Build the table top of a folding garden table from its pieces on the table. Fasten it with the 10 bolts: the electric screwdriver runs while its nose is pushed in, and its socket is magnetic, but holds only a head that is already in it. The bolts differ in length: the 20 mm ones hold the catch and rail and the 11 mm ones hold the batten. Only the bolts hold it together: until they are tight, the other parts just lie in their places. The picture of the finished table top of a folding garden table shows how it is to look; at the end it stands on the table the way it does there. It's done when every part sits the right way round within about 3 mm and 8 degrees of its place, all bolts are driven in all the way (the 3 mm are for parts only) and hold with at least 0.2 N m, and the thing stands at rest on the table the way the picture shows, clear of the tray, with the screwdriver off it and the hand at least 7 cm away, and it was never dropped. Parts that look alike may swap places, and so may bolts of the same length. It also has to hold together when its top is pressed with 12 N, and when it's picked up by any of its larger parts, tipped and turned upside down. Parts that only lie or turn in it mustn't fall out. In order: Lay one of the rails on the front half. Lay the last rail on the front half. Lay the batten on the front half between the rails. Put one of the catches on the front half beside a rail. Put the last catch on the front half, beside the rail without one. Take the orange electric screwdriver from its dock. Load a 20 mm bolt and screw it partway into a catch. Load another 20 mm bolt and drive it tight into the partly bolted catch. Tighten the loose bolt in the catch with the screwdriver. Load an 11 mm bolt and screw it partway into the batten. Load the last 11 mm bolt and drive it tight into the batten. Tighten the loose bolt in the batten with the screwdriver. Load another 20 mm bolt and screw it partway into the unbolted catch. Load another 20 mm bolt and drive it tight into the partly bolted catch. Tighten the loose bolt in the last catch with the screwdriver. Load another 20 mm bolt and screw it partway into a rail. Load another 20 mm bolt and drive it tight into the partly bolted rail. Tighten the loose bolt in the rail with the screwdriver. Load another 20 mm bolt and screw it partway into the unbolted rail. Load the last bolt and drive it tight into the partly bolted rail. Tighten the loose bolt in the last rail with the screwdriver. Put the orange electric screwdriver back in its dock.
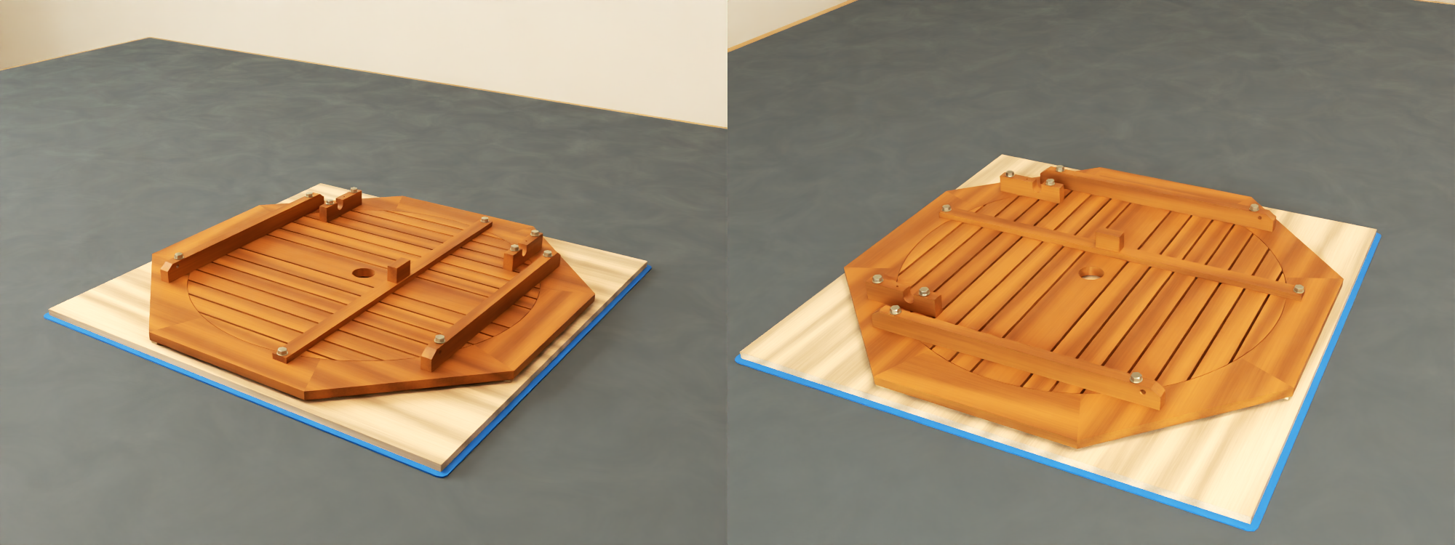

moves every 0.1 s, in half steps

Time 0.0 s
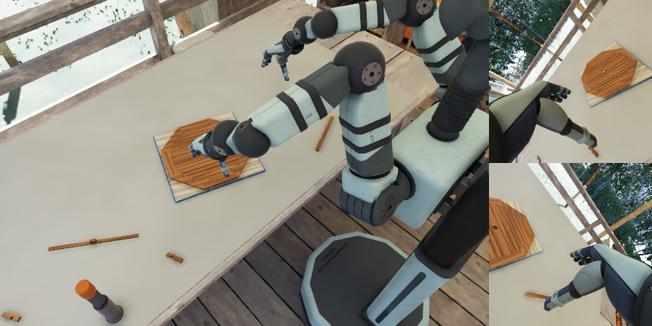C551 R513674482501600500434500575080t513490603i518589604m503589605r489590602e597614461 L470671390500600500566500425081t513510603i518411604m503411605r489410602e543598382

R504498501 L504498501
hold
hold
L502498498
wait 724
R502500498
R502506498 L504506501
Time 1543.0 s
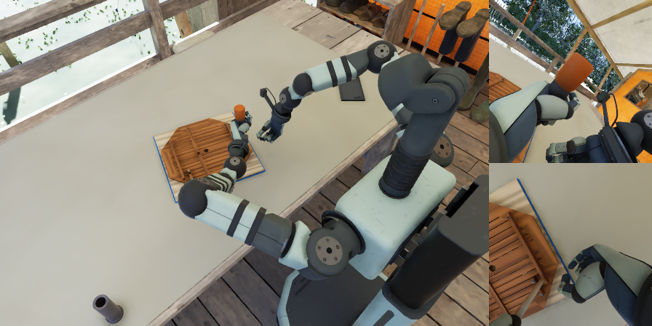C551 R500731460425554461539583540006t514526590i515553592m505537562r492534555e587654466 L495704462571496570570500429000t530447586i517469558m504470557r492471551e464668360

hold
Li500492489
hold
Lm501491491
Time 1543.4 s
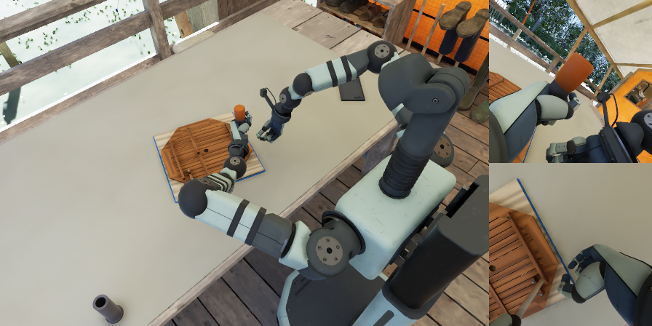C551 R500731460425554461539583540006t514526590i515553592m505537562r492534555e587654466 L495704462571496570570500429000t530447586i516469558m504470557r492471551e464668360

hold
hold
L502498498i501492490
hold
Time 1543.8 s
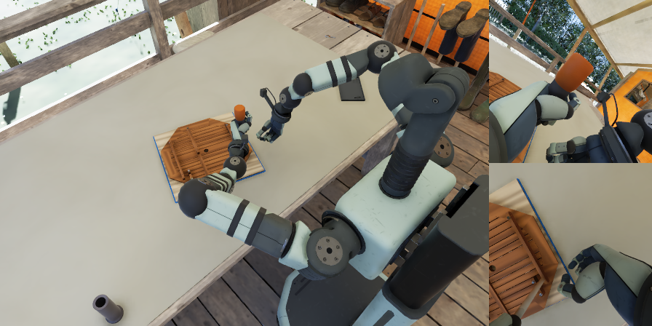C551 R500731460425554461539583540006t514526590i515553592m505537562r492534555e587654466 L495704462571496570570500429000t530447586i516469558m505470557r492471551e464667360

hold
hold
hold
Li502493490
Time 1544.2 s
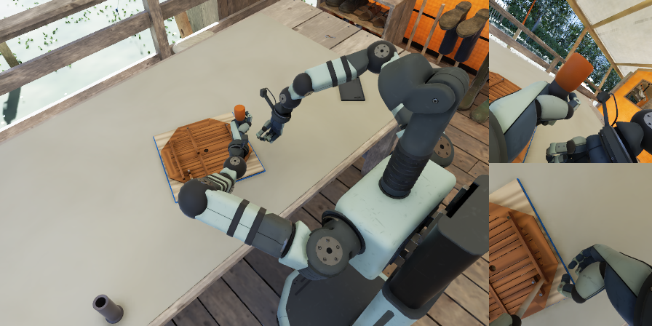C551 R500731460425554461539583540006t514526590i515553592m505537562r492534555e587654466 L495704462571496570570500429000t530447586i516469558m505470557r492471551e464668360

hold
Lr500491493
hold
hold
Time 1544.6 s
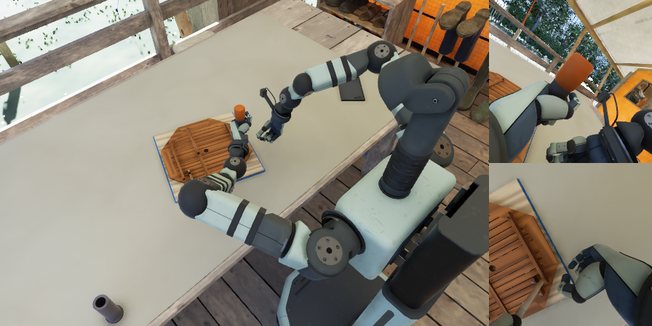C551 R500731460425554461539583540006t514526590i515553592m505537562r492534555e587654466 L495704462571496570570500429000t530447586i517469558m505470557r492472551e464668360

hold
hold
hold
Lm499491492
Li501492490
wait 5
Li500492490m501491491
Lr499490494
hold
hold
hold
hold
Li501493489
hold
Lm500491491
L502498498
hold
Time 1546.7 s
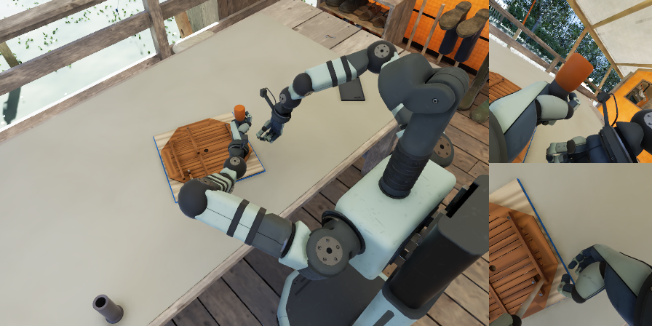C551 R500731460425554461539583540006t514526590i515553592m505537562r492534555e587654466 L495704461571496570570500429000t530447586i516469558m505470557r492471551e464668360

L502504498502500500500i502492490
L502508498
L502512498500500500500
L502512500500500498500
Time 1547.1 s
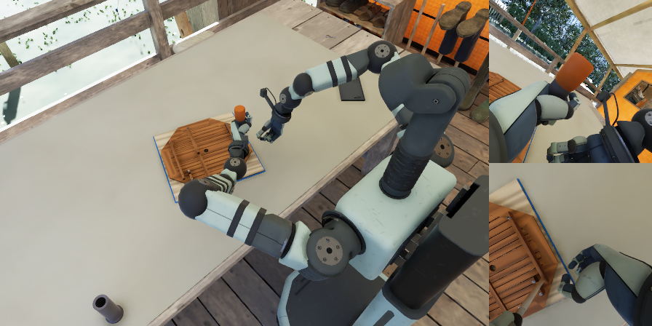C551 R500731460425554461539583540006t514526590i515553592m505537562r492534555e587654466 L495705461571495570570501429000t530447586i517469558m505470557r492471551e464669361

hold
hold
L502508498i501493489
hold
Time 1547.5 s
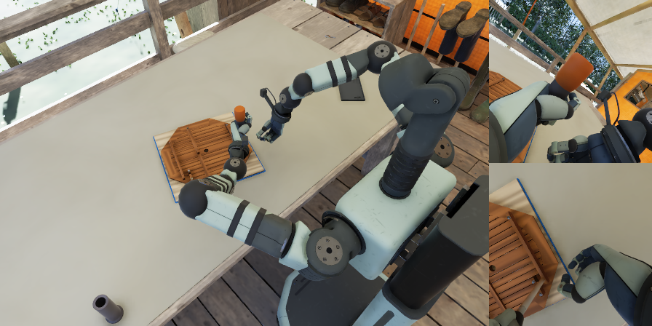C551 R500731460425554461539583540006t514526590i515553592m505537562r492534555e587654466 L495705461571495570570500429000t530447586i517469558m505470557r492471551e464669361

L502508498
L502508498
Li500493489
L502510500m499491491
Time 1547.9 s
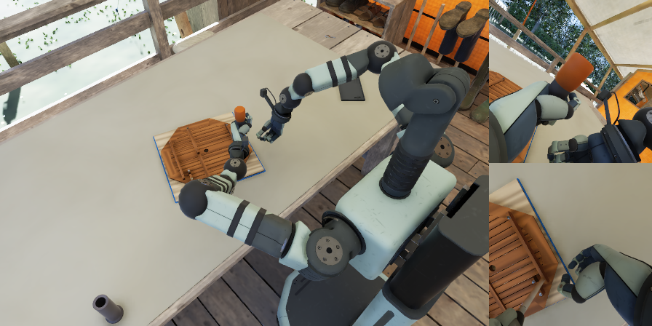C551 R500731460425554461539583540006t514526590i515553592m505537562r492534555e587654466 L495705461571495570570501429000t530447586i517469558m505470557r492471551e464669361

Lr498491494
hold
hold
L500508500m500491491
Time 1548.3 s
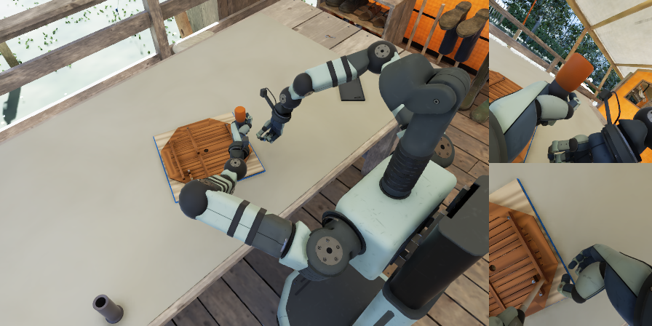C551 R500731460425554461539583540006t514526590i515553592m505537562r492534555e587654466 L495706461571496570570500429000t530447586i516469558m504470557r491472551e464669361

L500510500
L500510498r500491494
hold
hold
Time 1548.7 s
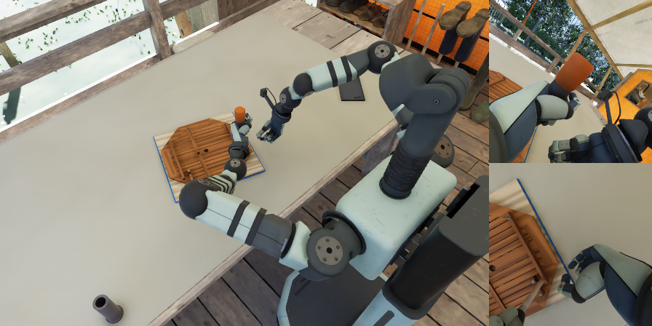C551 R500731460425554461539583540006t514526590i515553592m505537562r492534555e587654466 L495706461571496570570500429000t530447586i516469558m504470557r492472551e464669361

Lm501491491
Li501493489
L502510500
hold
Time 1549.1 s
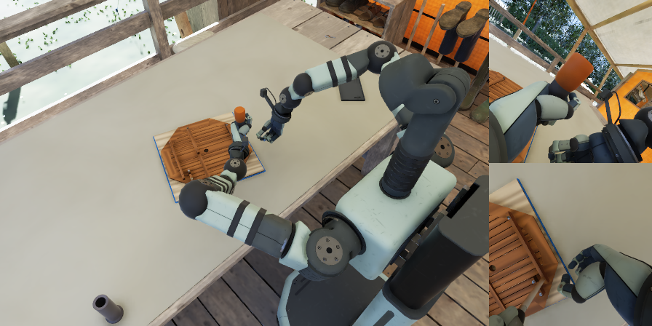C551 R500731460425554461539583540006t514526590i515553592m505537562r492534555e587654466 L495706461571495570570500429000t530447586i517469558m505470557r492472551e464670361

hold
hold
hold
L502510498
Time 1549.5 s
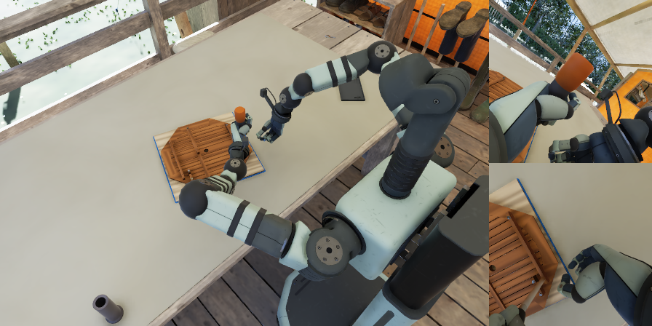C551 R500731460425554461539583540006t514526590i515553592m505537562r492534555e587654466 L495706462571496570570500429000t530447586i517469558m505470557r492472551e464670361

hold
Li501493489m499491490
hold
hold
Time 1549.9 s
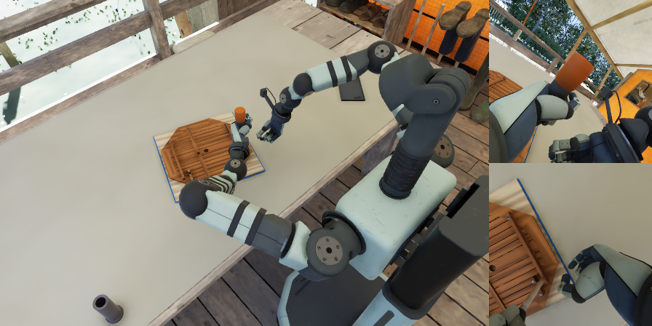C551 R500731460425554461539583540006t514526590i515553592m505537562r492534555e587654466 L495706461571496570570500429000t530447586i517469558m504470557r492472551e464670361

L500510500
Lm500491491
hold
L502510498
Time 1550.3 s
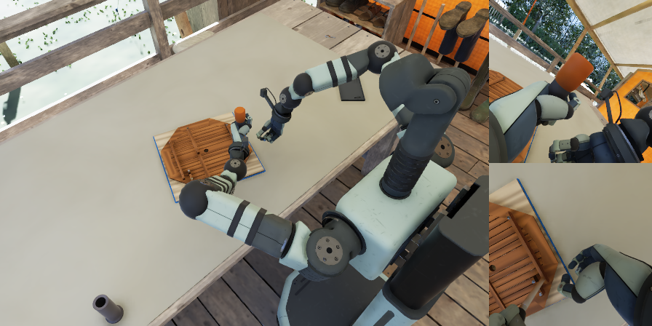C551 R500731460425554461539583540006t514526590i515553592m505537562r492534555e587654466 L495706461571496570570500429000t530447586i517469558m504470557r492472551e464670362

hold
hold
hold
hold
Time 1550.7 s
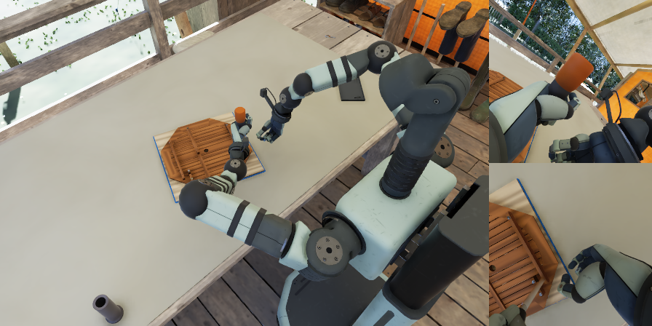C551 R500731460425554461539583540006t514526590i515553592m505537562r492534555e587654466 L495706461571496570570501429000t530447586i517469558m504470557r492472551e464670361

hold
hold
Le504506515
hold
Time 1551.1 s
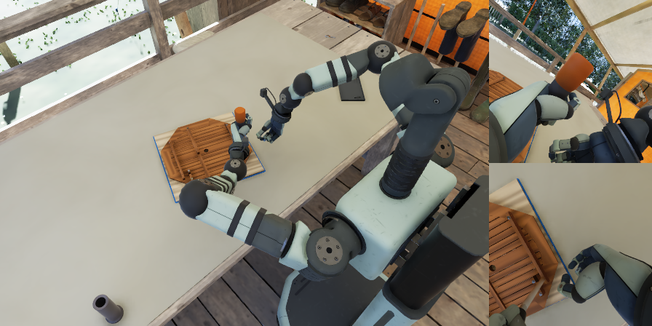C551 R500731460425554461539583540006t514526590i515553592m505537562r492534555e587654466 L495706461571496570570501429000t530447586i517469558m504470557r492472551e464669362

Lm501491491
hold
hold
Lm500491491
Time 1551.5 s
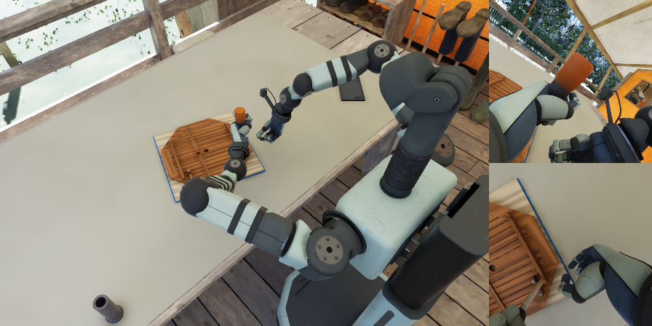C551 R500731460425554461539583540006t514526590i515553592m505537562r492534555e587654467 L495706461571496570570501429000t530447586i517469558m505470557r492472551e464669363

L502506500
L502500500498500500500
L502494500
L500490498
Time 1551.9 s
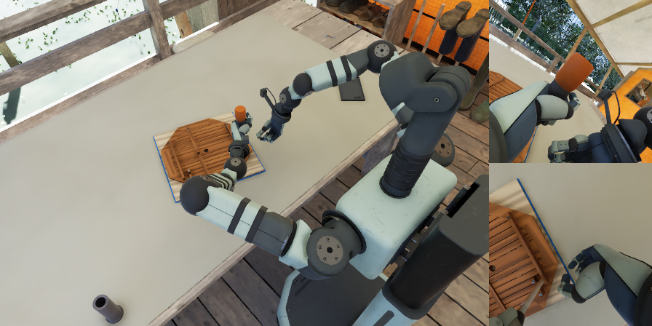C551 R500731460425554461539583540006t514526590i515553592m505537562r492534555e587654467 L495705462571497570570500429000t530447586i517469558m505470557r492472551e464667362

L500480498
L501462496
L502460496r500491493
L504470497
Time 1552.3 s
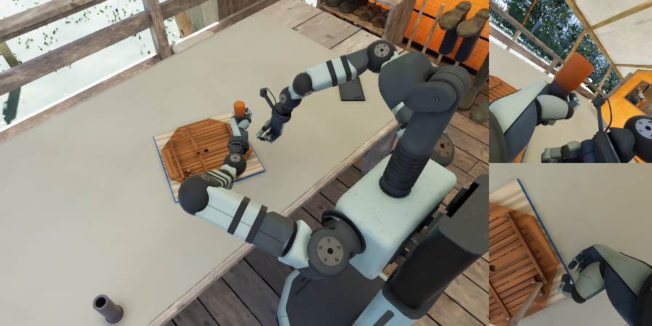C551 R500731460425554461539583540006t514526590i515553592m505537562r492534555e587653467 L495699461571496570570500429000t530447586i517469558m505470557r492472551e465663360

L502482498m499491491
hold
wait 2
Lm500491491
hold
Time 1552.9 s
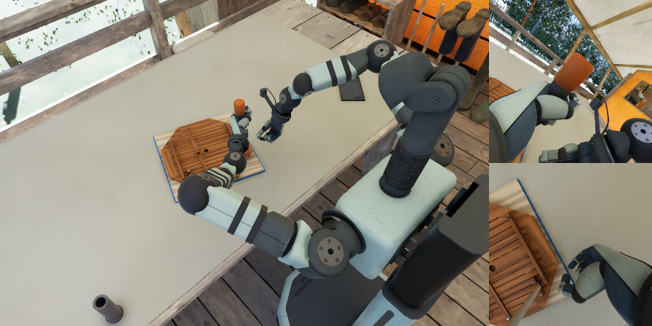C551 R500731460425554461539583540006t514526590i515553592m505537562r492534555e587653467 L495698461571496570570500429000t530447586i517469558m504470557r492471551e465662359

Lr499490494
hold
hold
Lm501491491
hold
hold
hold
hold
Lm500491491
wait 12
Lm499491491
hold
hold
Lm500491491
hold
hold
hold
hold
hold
Lm501491491
Lr499491493
hold
hold
hold
hold
hold
hold
Li502492490m500491491
Lr500491493
hold
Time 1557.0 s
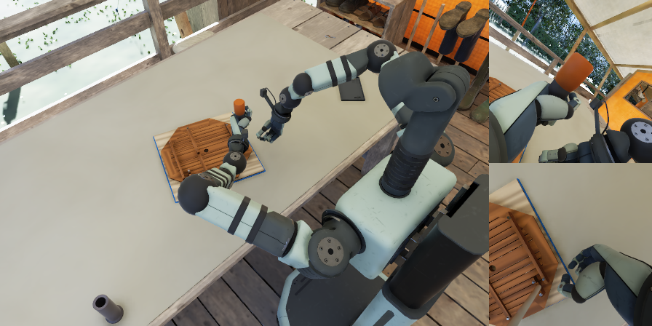C551 R500731460425554461539583540006t514526590i515553592m505537562r492534555e587653467 L495698461571496570570500429000t530447586i517469558m505470557r492472551e465662359

hold
Li501492490
hold
Lr499490494
hold
hold
Li501492490m499491491
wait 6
Lm501491491
hold
hold
hold
Li500492490
hold
hold
hold
hold
hold
Li501492489
hold
hold
Lm499491491
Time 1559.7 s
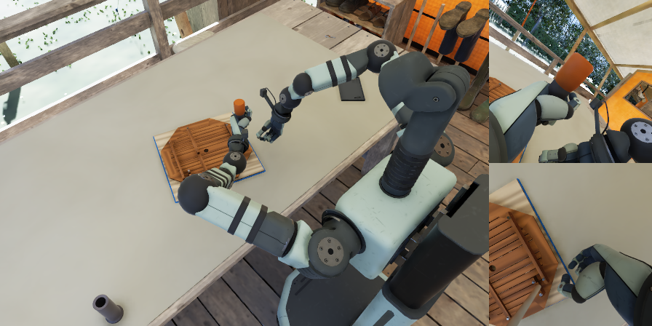C551 R500731460425554461539583540006t514526590i515553592m505537562r492534555e587653467 L495698461571496570570500429000t530447586i516469558m505470557r492471551e465662359

Li502492490
Lr499491493
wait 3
Lm501491491
hold
Rt500501500i500499500
R508498503502498500500
R513500508502498498500t500501499i500498499m500500499r500500499
R526500515505494495500t500501499m500500498r500500498
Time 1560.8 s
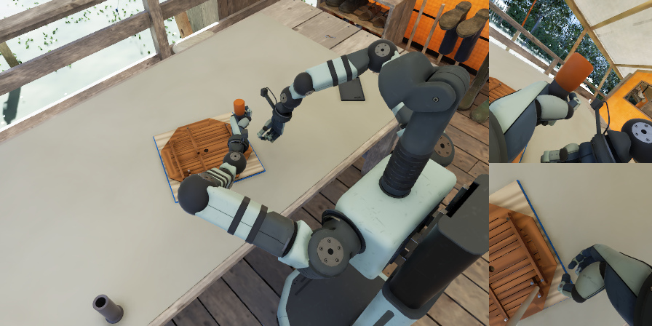C551 R501731461426555461539582541005t515527590i515552592m505537562r492534555e588653467 L495698461571496570570500429000t530447586i517469558m505470557r492472551e465662359

R539500523509490493500m500500498 Li501492489
R556498535513488492500m500500498
R571498543515484490500r500500499
R580500549516482488500
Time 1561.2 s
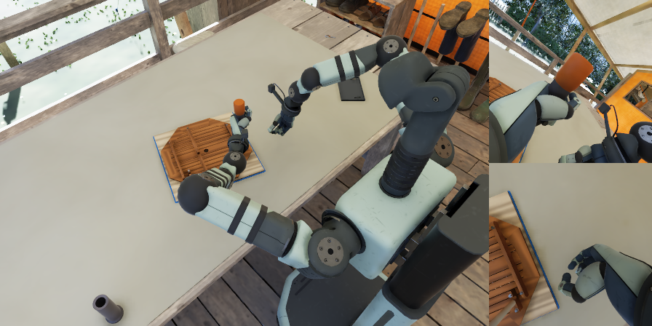C551 R510731467432561460540577550003t515528590i515551591m505537560r492534553e594650467 L495698461571496570570500429000t530447586i517469558m505470557r492472551e465662359

R582504551516482486500 Lr500490494
R582504551518482486500
R580502551518480486500 Lm499491491
R580502551518480488500t500501500 L502498498
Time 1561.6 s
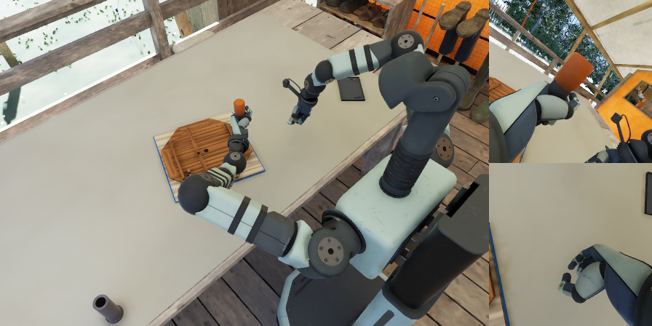C551 R528732478444572459539566564003t515528590i515551591m505537559r492534553e604646467 L495698461571496570570500429000t530447586i517469558m505470557r492471551e465662359

R580502549518482488500 Li500492490
R578500550518482486500e536498499
R576500550518482486500i500499500
R578502550516482486500
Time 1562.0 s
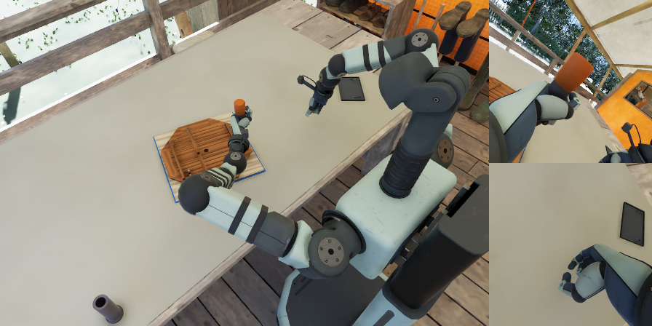C551 R548733491459583463533552579002t515529590i515551591m505537559r492534553e613645466 L495698461571496570570500429000t530447586i516469558m504470557r492471551e465662360

R580502551516482486500 Lm501491491
R580502553518482486500 Li501492489
R578502552518480486500
R578504550518480486500
